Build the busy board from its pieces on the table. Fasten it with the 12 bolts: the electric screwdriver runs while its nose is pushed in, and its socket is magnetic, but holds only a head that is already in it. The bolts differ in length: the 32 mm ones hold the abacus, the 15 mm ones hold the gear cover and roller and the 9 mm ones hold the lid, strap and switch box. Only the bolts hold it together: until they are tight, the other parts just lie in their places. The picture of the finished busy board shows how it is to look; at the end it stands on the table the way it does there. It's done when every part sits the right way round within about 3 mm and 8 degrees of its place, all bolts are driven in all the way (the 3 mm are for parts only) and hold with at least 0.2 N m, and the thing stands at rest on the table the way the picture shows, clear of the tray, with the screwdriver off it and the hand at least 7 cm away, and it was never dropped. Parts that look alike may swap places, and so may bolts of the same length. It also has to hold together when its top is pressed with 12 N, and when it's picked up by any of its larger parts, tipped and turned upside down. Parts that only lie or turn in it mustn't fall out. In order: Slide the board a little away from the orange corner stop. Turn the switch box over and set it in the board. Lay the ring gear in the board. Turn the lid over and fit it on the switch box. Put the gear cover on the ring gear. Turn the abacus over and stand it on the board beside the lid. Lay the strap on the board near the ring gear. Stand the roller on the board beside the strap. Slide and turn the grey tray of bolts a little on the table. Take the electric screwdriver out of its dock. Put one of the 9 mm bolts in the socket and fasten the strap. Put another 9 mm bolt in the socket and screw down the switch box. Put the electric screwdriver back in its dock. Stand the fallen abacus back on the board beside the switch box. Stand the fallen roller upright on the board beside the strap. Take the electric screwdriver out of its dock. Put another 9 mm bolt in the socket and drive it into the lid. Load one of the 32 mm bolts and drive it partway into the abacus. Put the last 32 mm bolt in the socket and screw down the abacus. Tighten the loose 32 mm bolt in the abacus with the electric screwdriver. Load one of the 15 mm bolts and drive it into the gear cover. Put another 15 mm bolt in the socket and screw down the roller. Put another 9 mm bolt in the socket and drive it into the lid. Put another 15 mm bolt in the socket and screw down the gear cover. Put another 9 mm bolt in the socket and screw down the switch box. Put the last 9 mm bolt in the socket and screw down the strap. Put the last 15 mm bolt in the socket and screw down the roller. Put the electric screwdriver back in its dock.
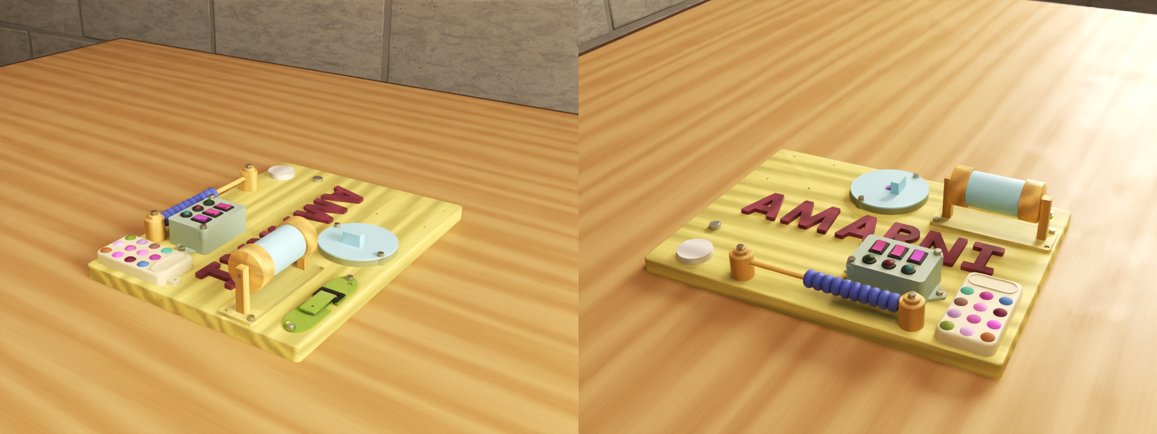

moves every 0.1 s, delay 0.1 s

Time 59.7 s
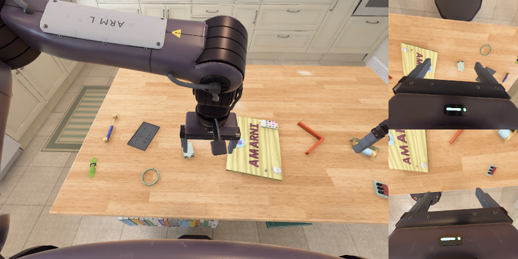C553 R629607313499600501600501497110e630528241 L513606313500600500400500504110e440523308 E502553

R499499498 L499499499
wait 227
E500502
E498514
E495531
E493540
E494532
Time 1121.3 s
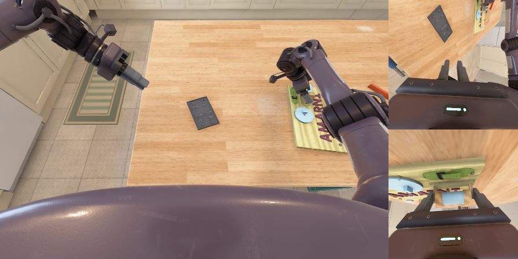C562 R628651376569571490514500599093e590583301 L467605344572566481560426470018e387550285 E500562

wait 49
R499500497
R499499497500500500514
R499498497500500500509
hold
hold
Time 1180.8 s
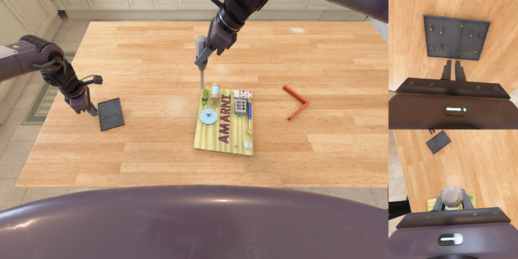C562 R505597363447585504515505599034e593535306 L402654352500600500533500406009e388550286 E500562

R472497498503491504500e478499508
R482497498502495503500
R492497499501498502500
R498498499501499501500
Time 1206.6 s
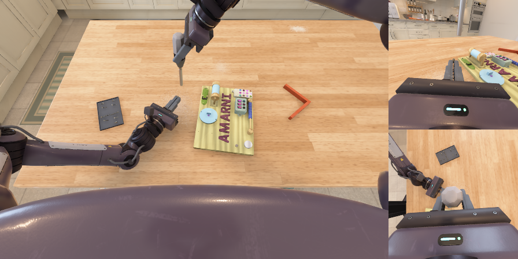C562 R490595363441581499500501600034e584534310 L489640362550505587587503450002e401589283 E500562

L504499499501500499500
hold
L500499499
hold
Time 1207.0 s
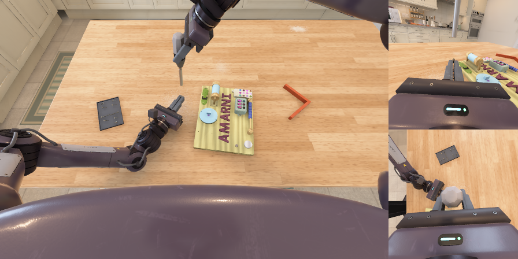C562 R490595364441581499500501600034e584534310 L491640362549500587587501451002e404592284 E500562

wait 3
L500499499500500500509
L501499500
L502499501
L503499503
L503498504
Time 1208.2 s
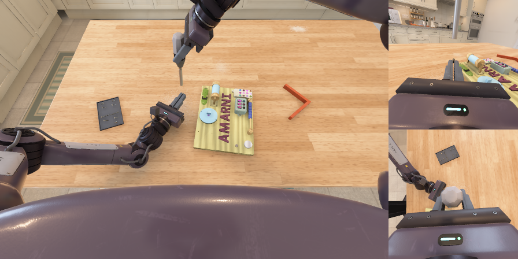C562 R490595363441581499500501600034e584534310 L493639365549499587587501451002e405593285 E500562

hold
hold
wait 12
R501501499
R501505499
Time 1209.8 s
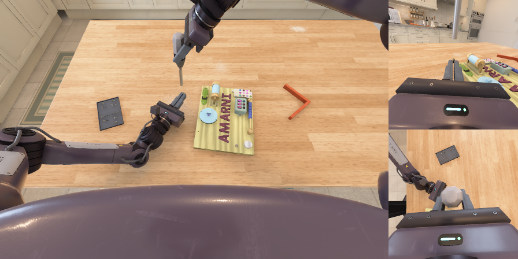C562 R490595364441581499500501600034e584534310 L493639365549500587587501451003e406593285 E500562

R502510499500500499500
R502513499
R502513499
R502511498
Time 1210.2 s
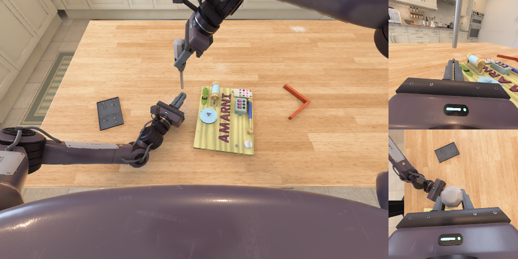C562 R491600364442582499500501600034e584536310 L493639365549500587587501451003e406593285 E500562

R501506498
R501503499
R500501499
hold
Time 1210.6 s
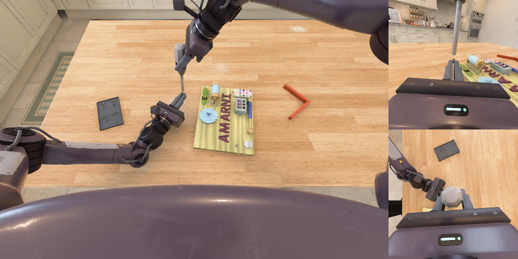C562 R491603364442582499500501600034e584538311 L493639365549500587587501451003e406593285 E500562

hold
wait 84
R501500498
R502502497
R502503497
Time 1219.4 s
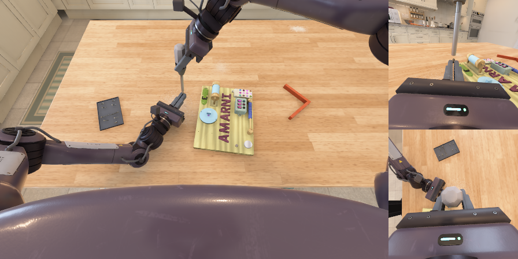C562 R491604364442582499500501600034e584538311 L493639365549500587587501451003e406593285 E500562

R501502498
R500502498
R500503498
R501502498
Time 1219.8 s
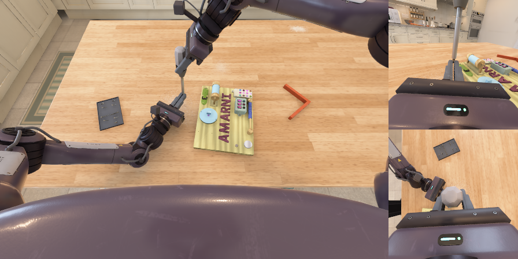C562 R491606363442582499500501600034e584539311 L493639365549500587587501451003e406593285 E500562

R501502498
R501502498
L500497499501500500509
R501499499
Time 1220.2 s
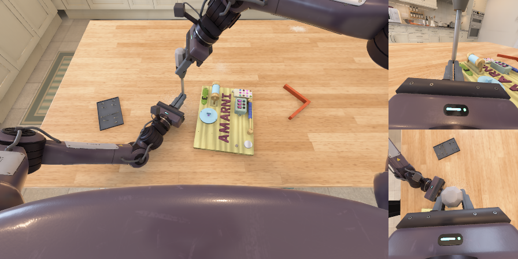C562 R491607363442582499500501600034e584540311 L493640365549500587587501451003e405593285 E500562

R501496499 L501497500
R501495499
R501496499
R501498500
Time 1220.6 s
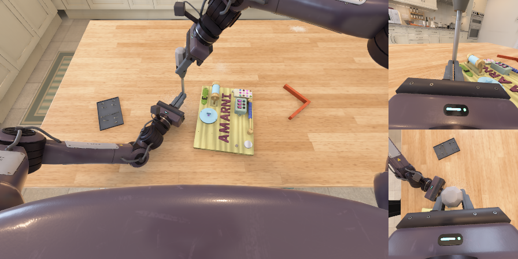C562 R491606363442582499500501600034e584539311 L493639365549499587587501451003e406593285 E500562

R501500499
R500503499
R501504499
R501505498
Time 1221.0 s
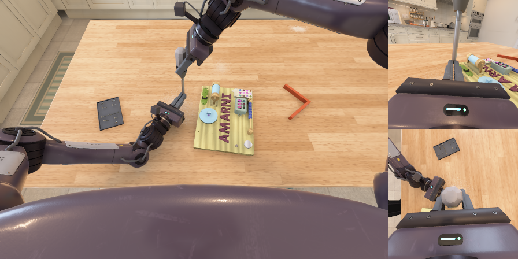C562 R491606364442582499500501600034e584540311 L493640365549500587587501451003e406593285 E500562

R501506498
R501506498
R502505498
R501503498
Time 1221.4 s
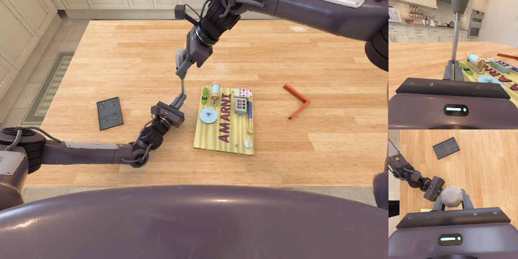C562 R491608364442581499500501600034e584540311 L493640365550501587587502450003e405593285 E500562

R501500498
R500497498
R501497498
R501498498
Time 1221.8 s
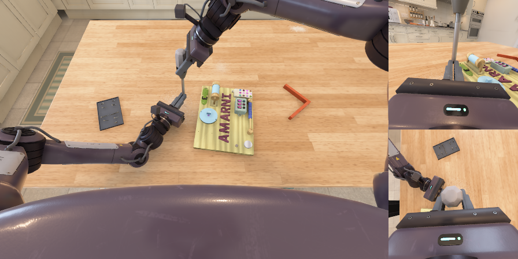C562 R491607364442581499500501600034e584540311 L493640365550500587587501450003e405592285 E500562

R501499498
hold
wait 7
L500499499500500500515
L500499499500500500513
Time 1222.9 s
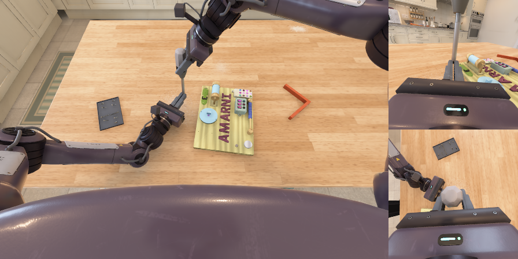C562 R491607364442581499500501600034e584540311 L493639365550500587587501450003e406593285 E500562

hold
hold
hold
hold
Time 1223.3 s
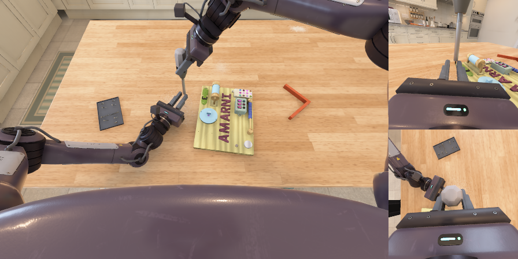C562 R491607364442582499500501600034e584540311 L493639365549500587587501451015e405592285 E500562

hold
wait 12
R501497499
R501496499
R501492498
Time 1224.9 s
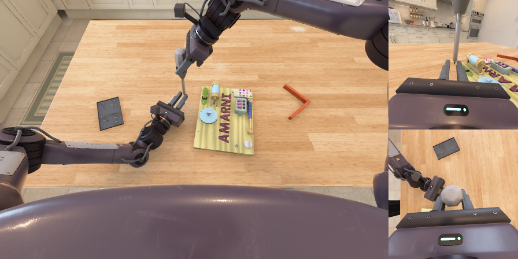C562 R491607364442582499500501600034e584540311 L493639365550500587587501450016e406593285 E500562

R501487498
R501486498
R501488498
R501491498
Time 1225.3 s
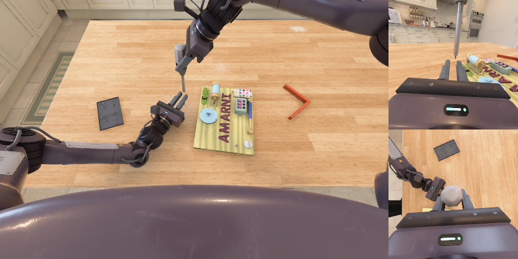C562 R491603364442582499500501600034e584538311 L493639365550500587587501450016e406593285 E500562

R500495499
hold
hold
hold
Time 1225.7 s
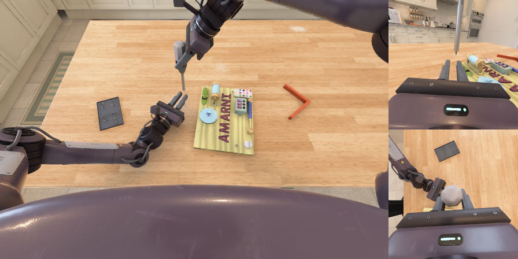C562 R491601363442582499500501600034e584537310 L493639365550500587587501450016e406593285 E500562

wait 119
R503498499
R509499499
R517500499e508498497
R528502500
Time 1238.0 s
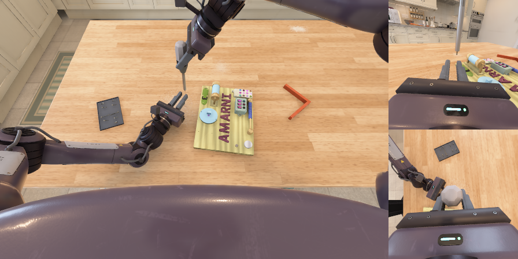C562 R493601364442582499500501600034e585537310 L493639365550500587587501450016e406593285 E500562

R537503501
R544504501
R547503502
R548503501e522499487
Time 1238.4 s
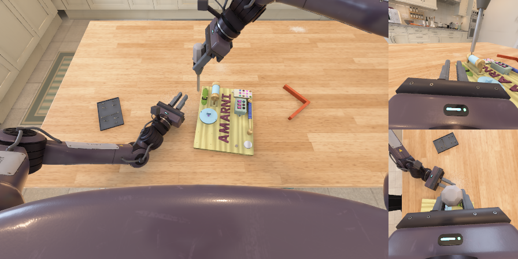C562 R507604365442582499500501600034e595538306 L493640365550500587587501450016e406593285 E500562

R547504500
R546505500
R546505501
R543506501
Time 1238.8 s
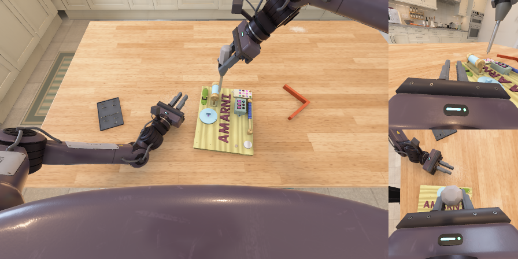C562 R528606366442581499500501600034e605539300 L493640365550500587587501450016e406593285 E500562

R537508501e509500492
R526512500500500501500
R516514500
R508514500
